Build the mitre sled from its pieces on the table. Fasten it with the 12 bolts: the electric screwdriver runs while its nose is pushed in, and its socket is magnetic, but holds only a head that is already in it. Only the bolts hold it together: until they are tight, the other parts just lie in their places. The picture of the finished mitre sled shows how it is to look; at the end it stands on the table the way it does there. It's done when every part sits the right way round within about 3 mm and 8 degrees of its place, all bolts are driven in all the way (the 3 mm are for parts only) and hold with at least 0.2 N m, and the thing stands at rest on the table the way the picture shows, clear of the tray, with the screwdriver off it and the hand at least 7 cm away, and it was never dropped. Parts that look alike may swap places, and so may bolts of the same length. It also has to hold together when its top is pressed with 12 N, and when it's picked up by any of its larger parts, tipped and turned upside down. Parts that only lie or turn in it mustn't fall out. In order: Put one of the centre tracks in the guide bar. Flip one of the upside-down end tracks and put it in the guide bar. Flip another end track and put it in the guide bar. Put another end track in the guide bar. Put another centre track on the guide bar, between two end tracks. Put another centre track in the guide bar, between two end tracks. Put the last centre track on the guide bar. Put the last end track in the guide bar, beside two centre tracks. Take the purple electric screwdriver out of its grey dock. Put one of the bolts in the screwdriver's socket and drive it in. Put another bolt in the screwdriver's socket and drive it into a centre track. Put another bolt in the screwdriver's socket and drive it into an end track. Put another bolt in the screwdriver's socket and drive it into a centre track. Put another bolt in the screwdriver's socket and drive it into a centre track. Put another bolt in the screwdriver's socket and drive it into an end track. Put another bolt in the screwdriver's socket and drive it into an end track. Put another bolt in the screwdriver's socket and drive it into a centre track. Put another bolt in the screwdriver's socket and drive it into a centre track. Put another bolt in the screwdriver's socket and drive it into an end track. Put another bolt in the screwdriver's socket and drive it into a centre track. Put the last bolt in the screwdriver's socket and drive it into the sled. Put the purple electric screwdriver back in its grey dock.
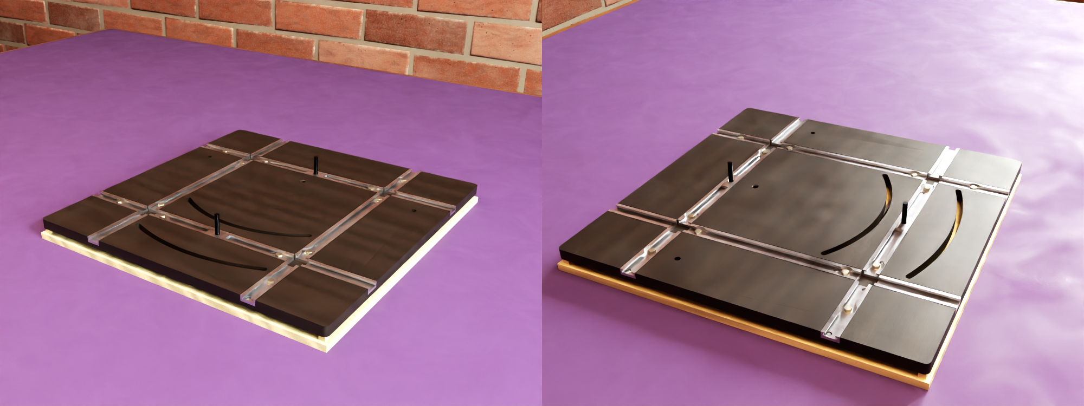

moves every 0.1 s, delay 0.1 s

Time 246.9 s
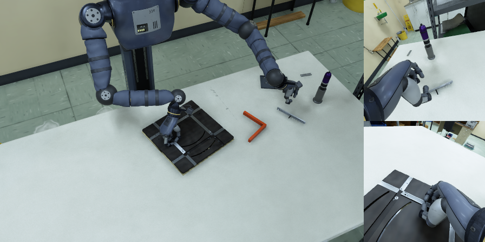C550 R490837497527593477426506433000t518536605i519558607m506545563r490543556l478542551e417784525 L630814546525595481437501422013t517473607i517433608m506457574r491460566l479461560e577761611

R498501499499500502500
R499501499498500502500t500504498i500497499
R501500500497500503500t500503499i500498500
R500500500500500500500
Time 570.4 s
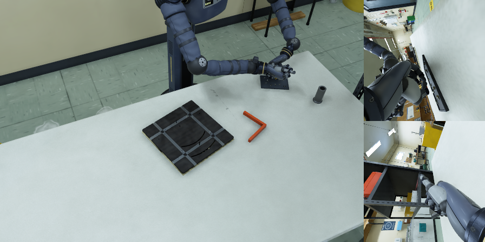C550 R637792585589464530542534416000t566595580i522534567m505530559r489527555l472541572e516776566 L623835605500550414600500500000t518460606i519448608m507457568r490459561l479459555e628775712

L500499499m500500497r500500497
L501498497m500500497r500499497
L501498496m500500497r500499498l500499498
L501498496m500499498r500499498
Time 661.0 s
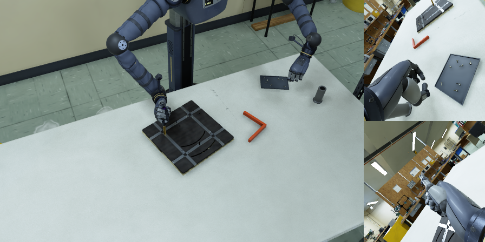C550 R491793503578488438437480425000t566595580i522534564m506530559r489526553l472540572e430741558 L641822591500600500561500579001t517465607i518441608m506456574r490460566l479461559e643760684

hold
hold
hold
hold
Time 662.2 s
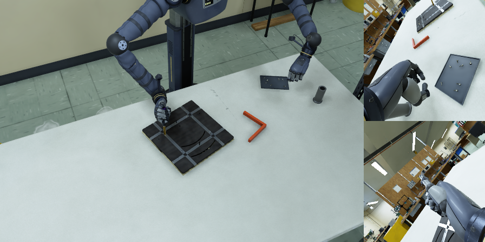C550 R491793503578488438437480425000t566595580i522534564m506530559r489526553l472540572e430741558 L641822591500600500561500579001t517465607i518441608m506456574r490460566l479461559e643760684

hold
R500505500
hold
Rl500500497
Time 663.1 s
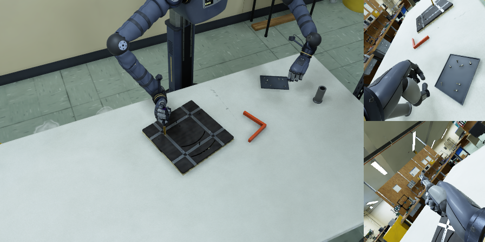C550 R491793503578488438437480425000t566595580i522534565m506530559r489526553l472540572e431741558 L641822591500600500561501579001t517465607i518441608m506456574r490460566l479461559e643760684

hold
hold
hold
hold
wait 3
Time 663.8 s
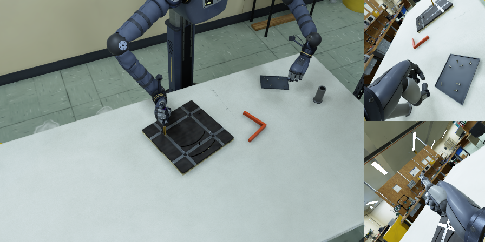C550 R491793503578488438437480425000t566595580i522534565m506530559r489526553l472540572e431741558 L641822591500600500561501579001t517465607i518441608m506456574r490460566l479461559e643760684

hold
hold
hold
hold
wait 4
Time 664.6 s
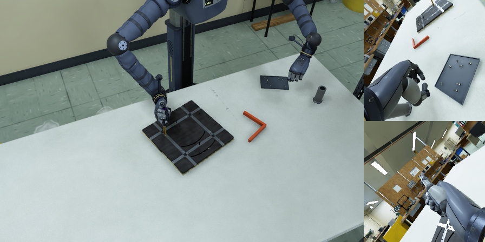C550 R491793503578488438437480425000t566595580i522534565m506530559r489526553l472540572e431741558 L641822591500600500561501579001t517465607i518441608m506456574r490460566l479461559e643760684

hold
hold
hold
hold
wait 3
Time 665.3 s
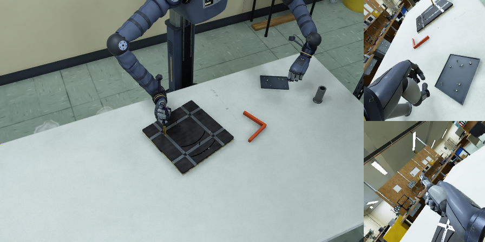C550 R491793503578488438437480425000t566595580i522534565m506530559r489526553l472540572e431741558 L641822591500600500561501579001t517465607i518441608m506456574r490460566l479461559e643760684

hold
hold
hold
hold
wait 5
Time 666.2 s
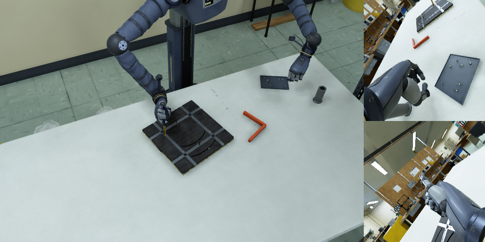C550 R491793503578488438437480425000t566595580i522534565m506530559r489526553l472540572e431741558 L641822591500600500561501579001t517465607i518441608m506456574r490460566l479461559e643760684

hold
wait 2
R500503500 L498501500501503500500t500499500i500501500
R499500500 L496502500501506500500
R499495501 L493502500500511500500
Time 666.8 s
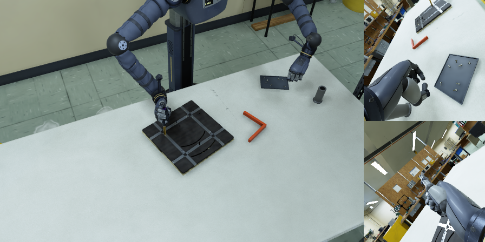C550 R491793503578488438437480425000t566595580i522534565m506530559r489526553l472540572e430741558 L640823591500600500564500577001t517465607i518442608m506456574r490460566l479461559e642760683

R500490502 L490503502500515500500
R504483503 L490503503500518500500
R510477505500499499500 L490503504500519500500
R521479512500497500500 L489504504500519500500
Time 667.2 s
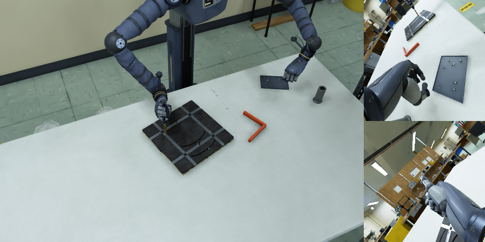C550 R493787504578487438437481425000t566595580i521533564m505530559r489526553l472540572e428737559 L636824592500600500581500558000t517464607i518442608m506456574r490460566l479461559e641761678

R532485518500496500500 L489504504500519500500
R540490522500495500500 L489504502500519500500
R544492524500494501500 L489504502500519500500
R545493526500492501500e514513491 L489504503501519500500
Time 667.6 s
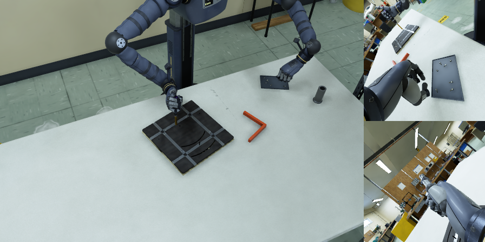C550 R509782513582487444443481420000t566595580i521533564m505530559r489526553l472540572e431740557 L631826593500600500595500532000t517464607i518442608m506456574r490460566l479461559e640761672

R544494526500490500500 L489504503501519500500
R543495526500489500500 L490505503500519500500
R543496527500488500500 L489504503500519500500
R543497528500486501500 L489504504500519500500
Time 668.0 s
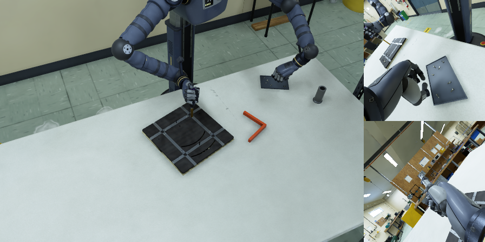C550 R528779526590487457456481412000t566595580i521533564m505530559r489526553l472540572e437747554 L626828594500600500600500504000t517464607i518442608m506456574r490460566l479461559e638762666

R542496528500485501500 L489504503500519500500
R542495529500483500500e516507494 L489504503500519500500
R543494530500482500500 L489504503500518500500
R541494528500481501500 L489504503501518500500
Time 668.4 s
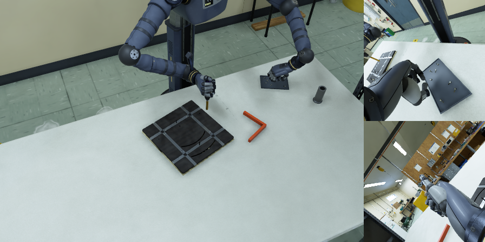C550 R547777539597486480478481404000t565595580i521533564m505530559r489526553l472540572e445751551 L621829595500600500597500476000t517464607i518442608m506456574r490460566l479461559e636762660

R538494527500481501500 L490504504501519500500
R534494525500481501500e514500493 L489504503500520500500
R531495524500481501500 L489505503500519500500
R529497523500481501500 L489504503500518500500
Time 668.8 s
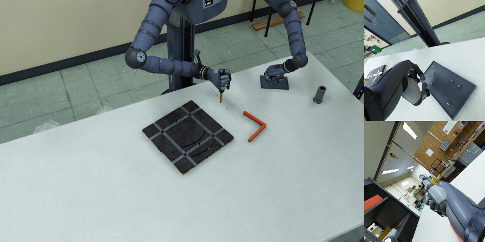C550 R563775551599487508505481402000t565595580i522533564m505530559r489526553l472540572e451752549 L616832597500600500586500449000t517464607i518442608m506456574r490460566l479461559e633762655

R528497524500481501500 L489504503500518500500
R527497523500482501500 L489504503500519500500
R525497520500483501500e516497492 L489504503500519500500
R518498514500487501500 L489503503500519500500
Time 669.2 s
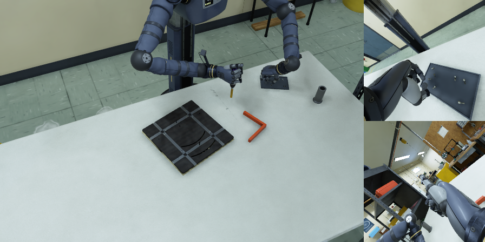C550 R575774563593487534531481407000t565595580i522533564m505530559r489526553l472540572e458753546 L612833598500600500568500427000t517464607i518442608m506456574r490460566l479461559e630762651

R511499507500492501500 L489504503500519500500
R505499504 L491506503500516500500
L493507503501512500500
L495508501500507499500
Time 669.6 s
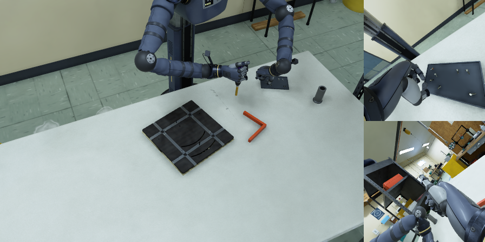C550 R578774565590487541538482409000t565595580i522533564m505530559r489526553l472540572e460752545 L608836599500600500549500413000t517464607i518442608m506456574r490460566l479461559e628763647

L498507500500503500500
L499504500500501500500
hold
hold
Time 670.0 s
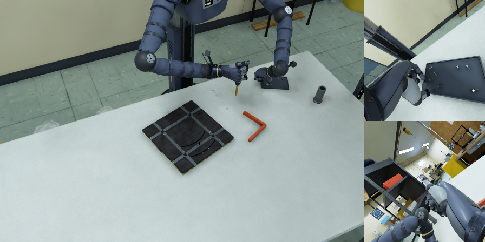C550 R578774565591487540538482409000t565595580i522533564m505530559r489526553l472540572e460752545 L607838599500600500546500411000t517464607i518442608m506456574r490460566l479461559e626763647

R500500500499500501500
hold
hold
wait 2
L500500501
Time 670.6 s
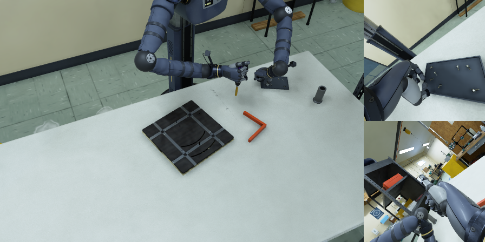C550 R578774565591488540538481409000t565595580i522533564m505530559r489526553l472540572e460752545 L607838599501600500546500411000t517464607i518442608m506456574r490460566l479461559e626763647

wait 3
L501500500
L502500501
L505501503
L508502505
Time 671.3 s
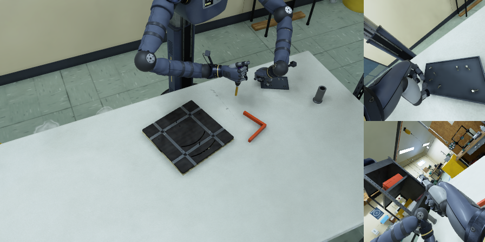C550 R578774565591488540538481409000t565595580i522533564m505530559r489526553l472540572e460752545 L608838599500600500546500411000t517464607i518442608m506456574r490460566l479461559e627763647

L508504506
L507505506
L505505505
L503505502
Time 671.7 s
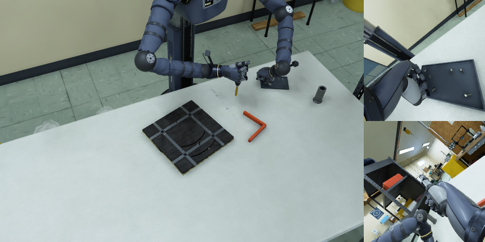C550 R578774565591488540538481409000t565595580i522533564m505530559r489526553l472540572e460752545 L611840602500600500546500411000t517464607i518442608m506456574r490460566l479461559e628764649

L501504500
hold
L499501500
Lt500498500i500503500
Lt500496499i500505500
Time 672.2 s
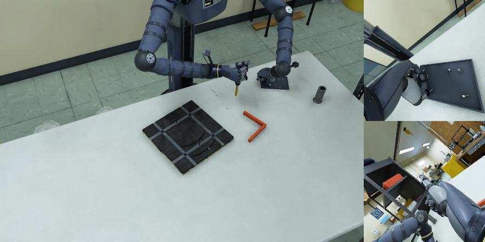C550 R578774565591488540538481409000t565595580i522533564m505530559r489526553l472540572e460752545 L611841602501600500546500411000t517464607i518442608m506456574r490460566l479461559e628764649

hold
Lt500496500i500505500
R500499500 Li500503500
Lt500499500
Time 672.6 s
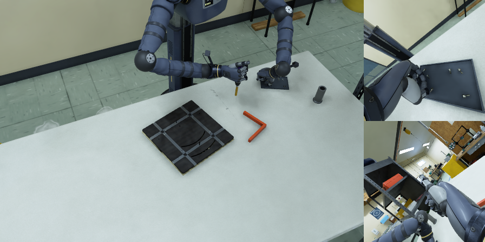C550 R578774565591488540538481409000t565595580i522533564m505530559r489526553l472540572e460752545 L611841602501600500546500411000t517460607i519447608m506456574r490460566l479461559e628764649

Lt500500499i500502499m500500499r500500499
Lt501498498i501503498m500500497r500500497l500500497
L500497500l501500497
L500491500m500500497r500500497
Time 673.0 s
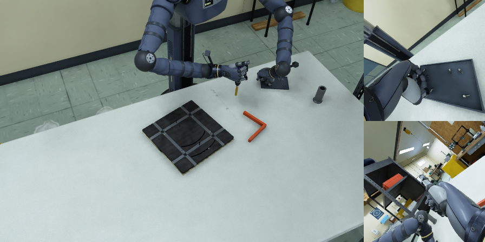C550 R578774565591488540538481409000t565595580i522533564m505530559r489526553l472540572e460752545 L611841602501600500546500411000t518460606i519447608m506456572r491460564l479461557e628764649

L500490500m500500497r499500497l501499498
L500495501t500498499m500500497
Lm500500497r500499498l500499498
Li500502499r500499498
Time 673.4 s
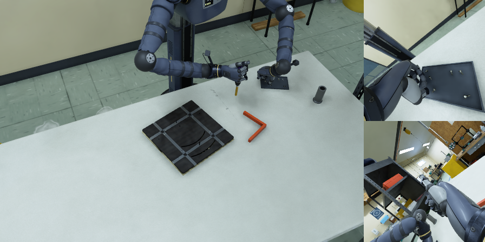C550 R578774565591488540538481409000t565595580i522533564m505530559r489526553l472540572e460752545 L611838602501600500546500411000t518460606i520447608m506456568r490459561l479460555e629763650

hold
hold
hold
hold
L500499500500500501500
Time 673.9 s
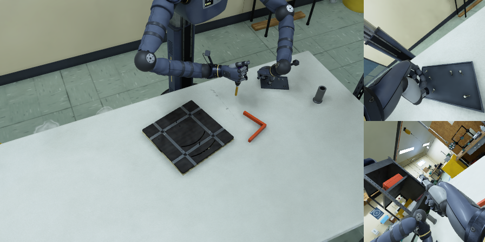C550 R578774565591488540538481409000t565595580i522533564m505530559r489526553l472540572e460752545 L611838602500600500546500411000t518460606i519447608m506456567r490459560l479460554e629763650

L501498500500498501500
L503497500499494502500
L504495501497489504500
L504493502496486505500m500500501
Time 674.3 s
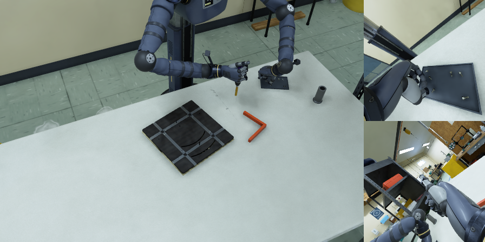C550 R578774565591488540538481409000t565595580i522533564m505530559r489526553l472540572e460752545 L612837602497600498554500416000t518460606i519447608m506456567r490459560l479460554e631763652

L505492502496485505500
L505493502496484506500
L505495502494484506500r500500501
L505496503493484506500
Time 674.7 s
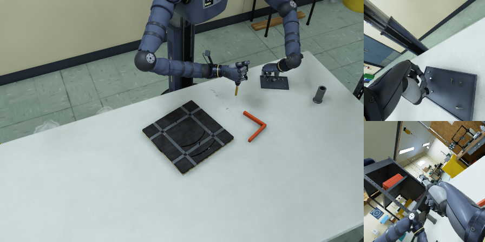C550 R578774565591488540538481409000t565595580i522533564m505530559r489526553l472540572e460752545 L614834602490599489572500431000t518460606i519447608m506456568r490459560l479460554e635763661

R503500500502500500500 L505496503493485506500
R509501500504500500500 L506497503492485506500
R518503500508499500500 L505498503491485506500
R527505501512499501500 L505499503490486506500
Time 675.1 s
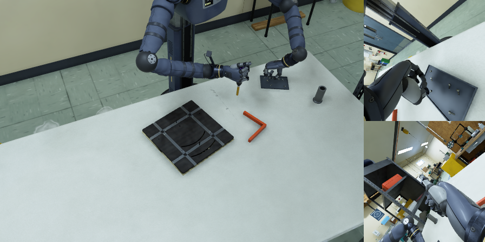C550 R582775565590484540538487409000t565595580i522533564m505530559r489526553l472540572e463754545 L616832603486596475586499449000t518460606i519447608m506456568r490459561l479460554e639765673

R534506501516499501500e531511499 L505499503489487506500
R539506502517499500500 L505500504488487506500
R543507505517499500500 L505501504488488505500
R544509509516499500500e542517506 L505502504487489505500
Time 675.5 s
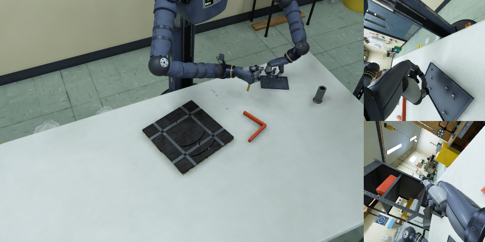C550 R598777566589474537540510409000t565595580i522533564m505530559r488526553l472540572e479761546 L619832603485589457594500467000t518460606i519447608m506456568r490459561l479460554e639766687

R545510511514499501500 L504502503486489505500
R546509513513499501500 L504503503485489504500
R547509517511500501500e545514516 L504503503485490503500
R546508521508500501500 L504504504485491503500
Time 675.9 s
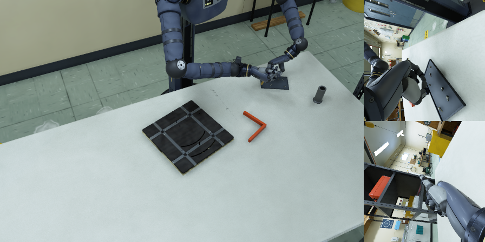C550 R618782571589467533542527414000t565595580i522533564m505530559r488526553l472540572e497768551 L621833604489576437598500482000t518460606i519447608m506456568r490459561l479460554e637769700

R543507524506500501500e543510520 L504504503484491502500
R537508524505500501500 L504505503483492502500
R526510520 L503505503484493501500
R515513515501500501500 L503504502486494501500t500499500
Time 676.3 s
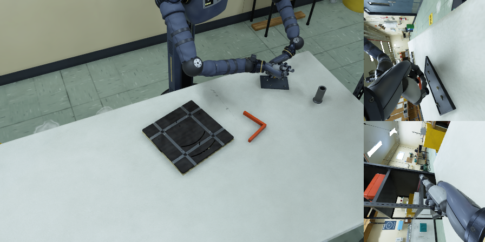C550 R634785581588465531543533416000t565595580i522533564m505530559r488526553l472540572e513772560 L623834605496559419600500495000t518460606i519448608m506456568r490459561l479460554e632773709

R506513511 L502503501490495501500
R501513509e506504507 L501502501494497500500
R499510506
R500505504
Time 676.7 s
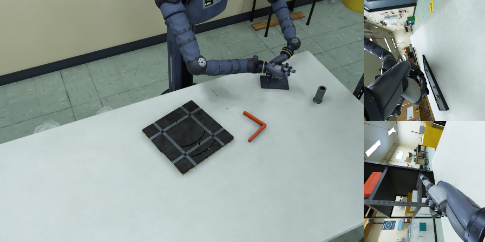C550 R636791585588465531543534416000t565595580i522533564m505530559r488526553l472540572e516775564 L624835605499550414600500499000t518460606i519448608m506456568r490459561l479460554e629775712

hold
hold
hold
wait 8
Lt500498499i501503498
